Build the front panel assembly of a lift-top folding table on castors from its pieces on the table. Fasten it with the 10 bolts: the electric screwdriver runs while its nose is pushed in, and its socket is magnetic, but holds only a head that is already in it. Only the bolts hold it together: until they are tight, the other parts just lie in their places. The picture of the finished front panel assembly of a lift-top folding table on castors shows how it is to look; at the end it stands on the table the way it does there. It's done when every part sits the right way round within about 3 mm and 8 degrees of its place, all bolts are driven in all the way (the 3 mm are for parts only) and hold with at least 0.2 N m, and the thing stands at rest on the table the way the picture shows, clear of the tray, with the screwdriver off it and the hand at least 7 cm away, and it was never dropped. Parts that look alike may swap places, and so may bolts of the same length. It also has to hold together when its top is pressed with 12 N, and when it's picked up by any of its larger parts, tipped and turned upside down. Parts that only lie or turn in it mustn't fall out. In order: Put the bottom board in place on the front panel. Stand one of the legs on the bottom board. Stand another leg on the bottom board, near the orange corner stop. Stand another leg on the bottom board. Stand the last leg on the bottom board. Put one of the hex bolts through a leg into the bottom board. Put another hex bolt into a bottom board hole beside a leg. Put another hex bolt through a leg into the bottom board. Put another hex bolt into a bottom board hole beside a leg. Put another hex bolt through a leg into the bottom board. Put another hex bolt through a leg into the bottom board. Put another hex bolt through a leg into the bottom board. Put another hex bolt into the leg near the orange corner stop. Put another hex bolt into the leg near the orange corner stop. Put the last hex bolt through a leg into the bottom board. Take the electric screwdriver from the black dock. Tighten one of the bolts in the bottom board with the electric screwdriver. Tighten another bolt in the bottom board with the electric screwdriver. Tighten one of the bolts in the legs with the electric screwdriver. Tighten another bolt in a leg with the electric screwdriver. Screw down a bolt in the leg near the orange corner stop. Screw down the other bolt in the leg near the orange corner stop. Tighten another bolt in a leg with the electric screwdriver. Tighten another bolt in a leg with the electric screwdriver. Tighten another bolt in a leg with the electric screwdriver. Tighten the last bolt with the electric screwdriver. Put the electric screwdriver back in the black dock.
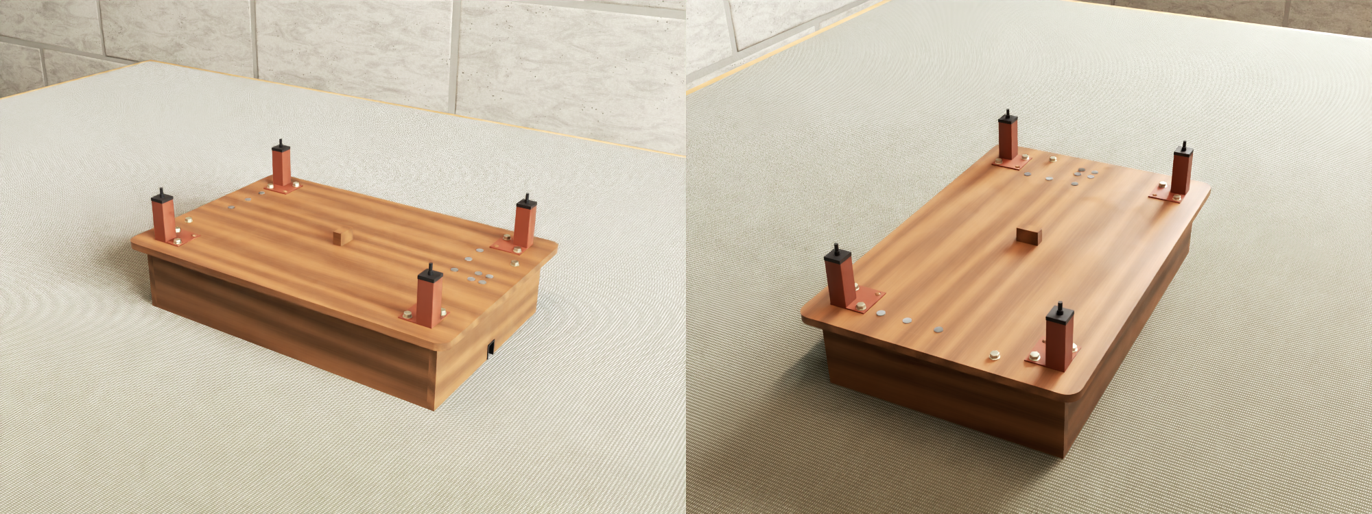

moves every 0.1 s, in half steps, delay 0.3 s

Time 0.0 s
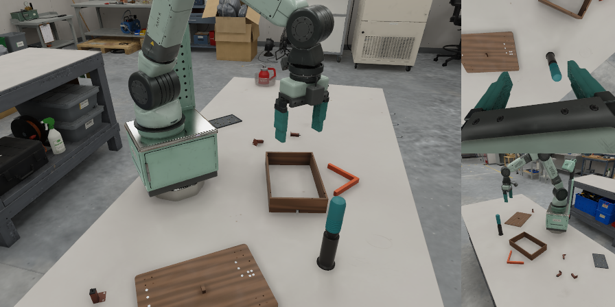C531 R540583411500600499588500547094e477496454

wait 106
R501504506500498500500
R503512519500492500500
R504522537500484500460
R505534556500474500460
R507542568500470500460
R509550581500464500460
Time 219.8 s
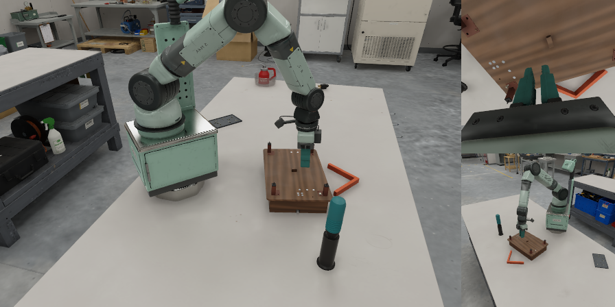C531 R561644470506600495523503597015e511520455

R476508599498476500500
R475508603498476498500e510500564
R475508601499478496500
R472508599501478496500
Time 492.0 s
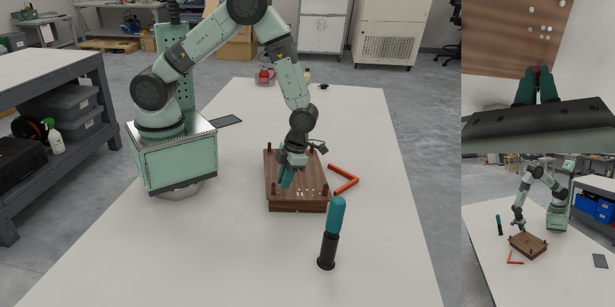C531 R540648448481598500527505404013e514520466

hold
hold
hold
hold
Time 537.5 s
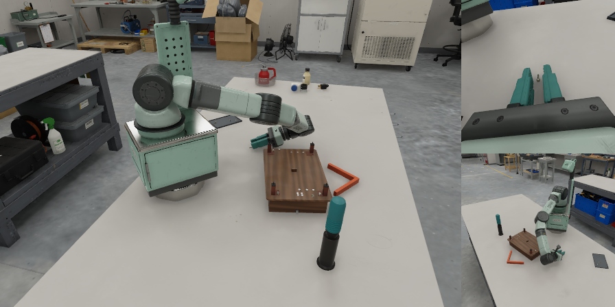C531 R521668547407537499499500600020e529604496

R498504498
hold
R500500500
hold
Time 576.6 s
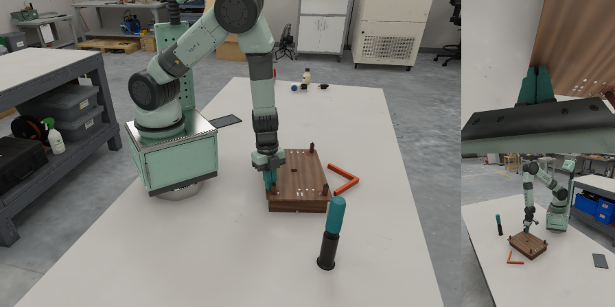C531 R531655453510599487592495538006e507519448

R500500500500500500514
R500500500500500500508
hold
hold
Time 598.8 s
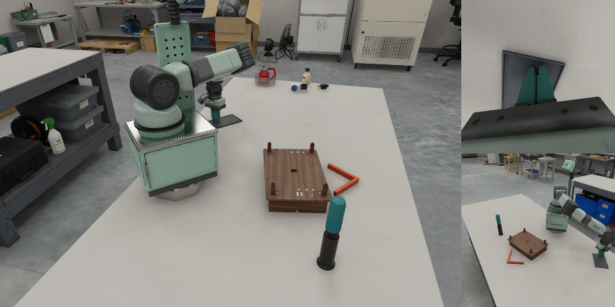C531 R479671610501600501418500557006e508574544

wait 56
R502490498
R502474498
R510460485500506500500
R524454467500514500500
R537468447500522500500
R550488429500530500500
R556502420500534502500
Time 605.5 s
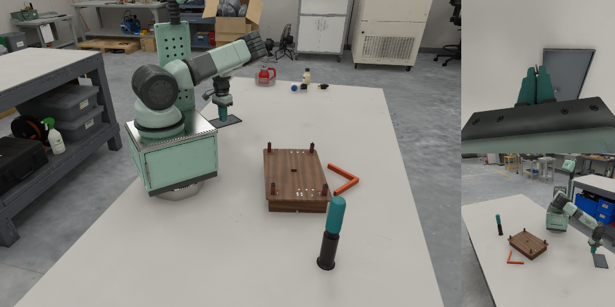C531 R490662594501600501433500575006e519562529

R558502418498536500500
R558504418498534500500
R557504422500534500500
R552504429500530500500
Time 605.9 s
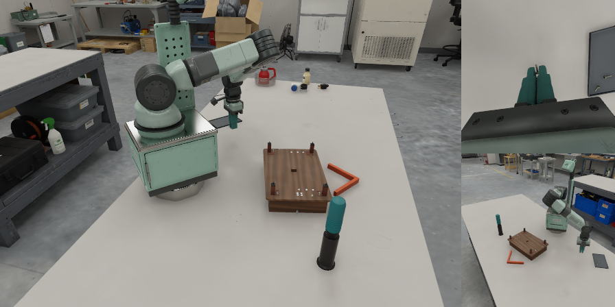C531 R504662574501600501459500591006e528557508

R545504436500526500500
R540508444500524500500e509500445
R534516453498520500500
R521524469498514500500
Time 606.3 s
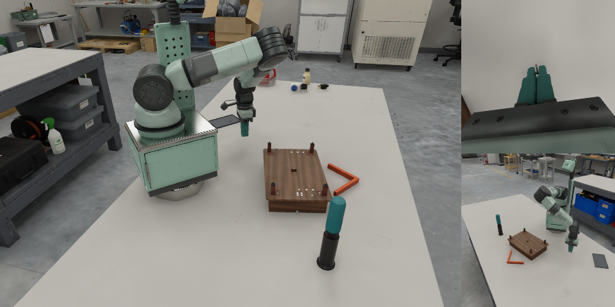C531 R516663557501600500483500598006e531553493

R513530482500508500500
R508530491
R503524496
R500512500
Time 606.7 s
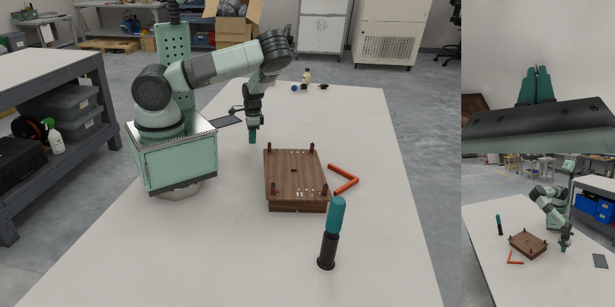C531 R522667548501600500495500600006e532555487

R500504500
hold
hold
hold
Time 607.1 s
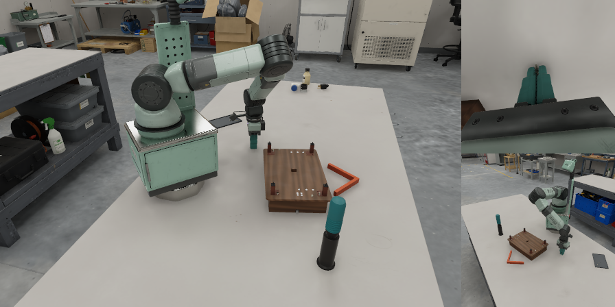C531 R523672547501600500497500600006e533558487

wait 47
R500502500500502500514
hold
hold
hold
hold
R500486500
R500468500
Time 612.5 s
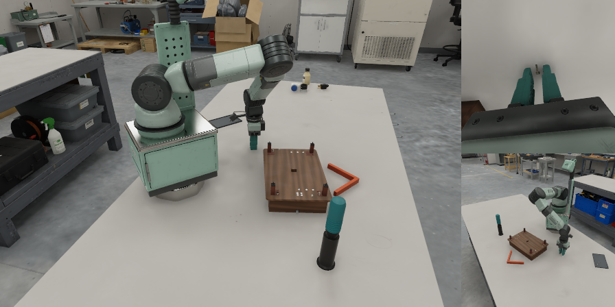C531 R523672547501600500497500600020e533558487

R500450500500500510500
R498440500499500520500
R498456500498500534500
R496484501498500548500
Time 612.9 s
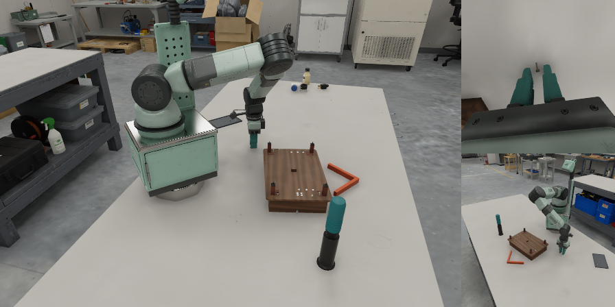C531 R522667547499600500497500600020e532554485

R494500501499500555500
R494504501499500555500
R496504501497502556500
R496502501497500556500
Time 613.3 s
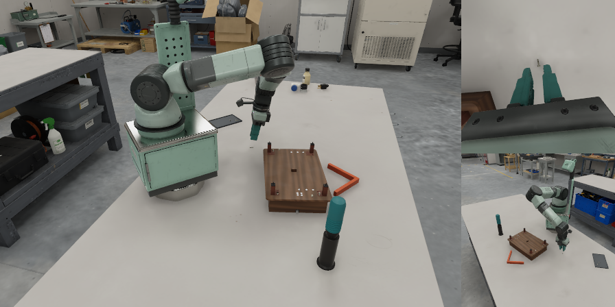C531 R522660547471596499497500600020e534563478

R496500501499500555500
R496498499497502554500
R498498500498500550500
R500500500499500546500
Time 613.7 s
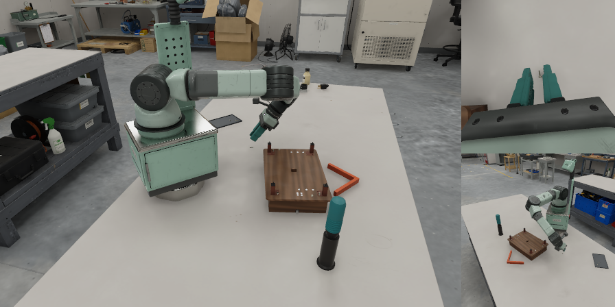C531 R521660547434575498498500600020e535583480

R500514502498500538500
R500534502498500526500
R498540500499500516500
R498532500
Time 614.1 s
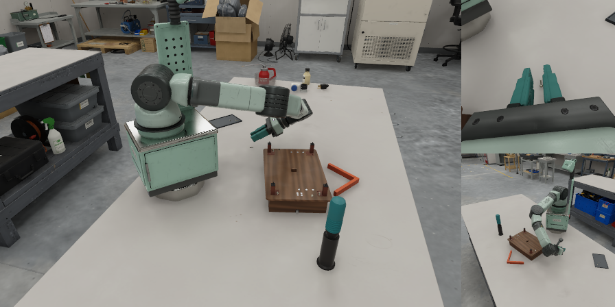C531 R521659547411545499499500600020e532599489

R500518500
R500510500
R500506500
hold
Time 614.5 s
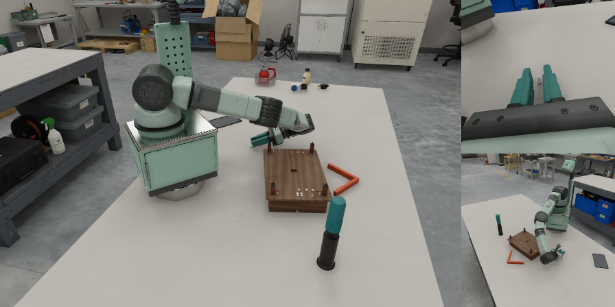C531 R521667547407536499499500600020e529607494

hold
hold
hold
hold
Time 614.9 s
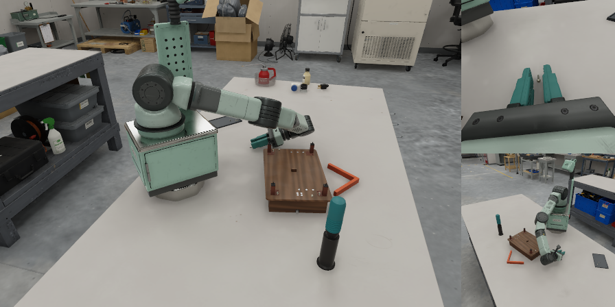C531 R521668547407536499499500600020e528607495

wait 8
R500502500
R498504498
R496504497
R498504498
hold
R500502500
R500502500
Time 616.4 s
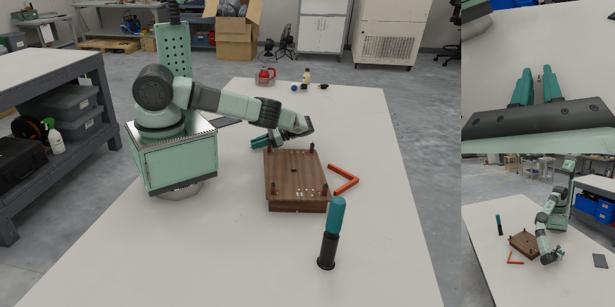C531 R520668547407536499499500600020e528607494

R500504500
hold
R500500500
hold
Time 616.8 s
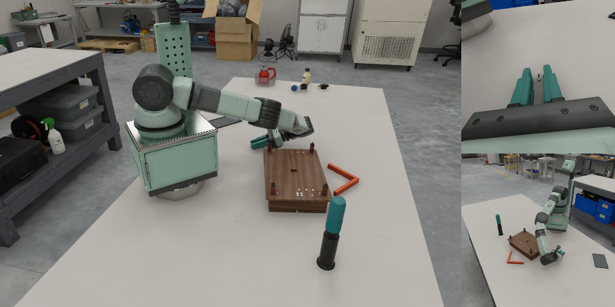C531 R521669547407536499499500600020e528608495

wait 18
R500500500500500500480
hold
hold
hold
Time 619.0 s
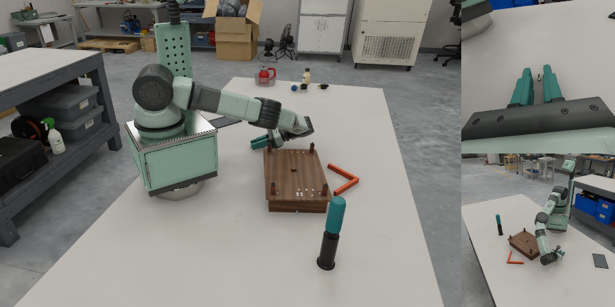C531 R521669547407536499499500600020e528607494

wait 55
R500498500
R500486500500500498500
R500468498499500496500
R505448497500498488500
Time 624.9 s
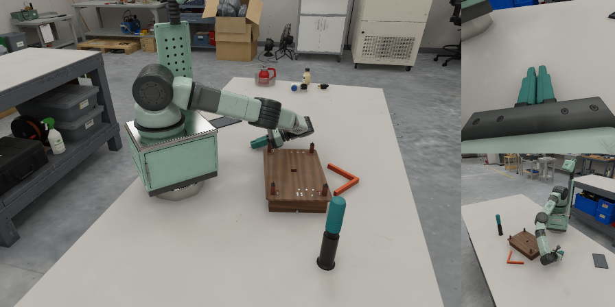C531 R521669547407536499499500600006e528607494

R507434493501494480500
R510426485503490466500
R515422482503488456500
R517428481504486452500
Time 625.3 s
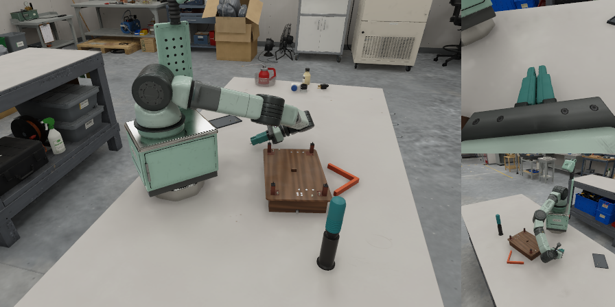C531 R521662547409541498498500600006e531601490

R519436483506486450500
R521440483508486451500
R521446483508486453500
R518454487509488457500
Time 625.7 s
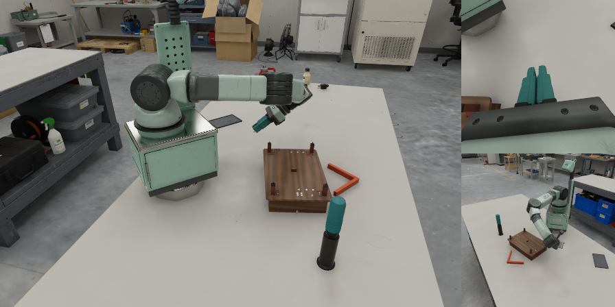C531 R524644543430570491487500599006e535572477

R516460488508490461500
R514466490509490467500
R511472492508492473500
R507484495505496485500
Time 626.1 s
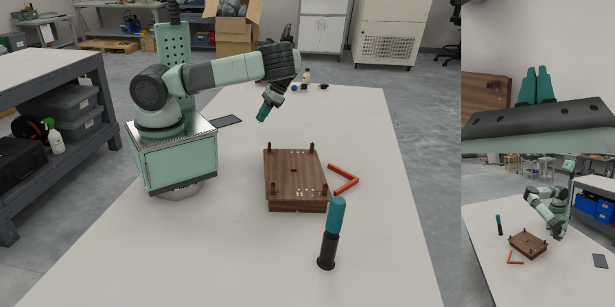C531 R528634540456589490479500598006e532556471

hold
hold
hold
hold
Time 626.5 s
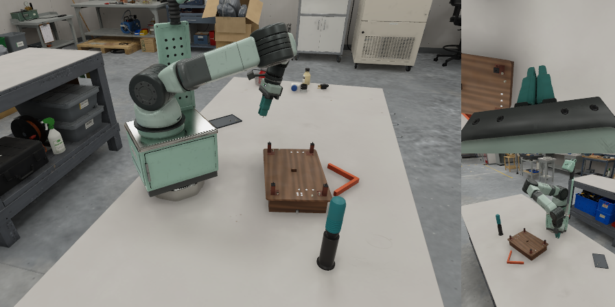C531 R530628538476597493473500596006e528546466

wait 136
Re497486508
Re487460520
Re479442531
Re474436538
